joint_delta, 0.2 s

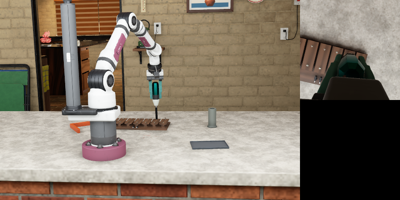R joints 21 37 88 -1 46 -46, 495 -159 144, 30 1 -95, 10 -99 2, 33. Camera -1460 -347 487, 98 11 -18, 11 -99 -2

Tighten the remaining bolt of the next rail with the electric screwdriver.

R498498515505478506467
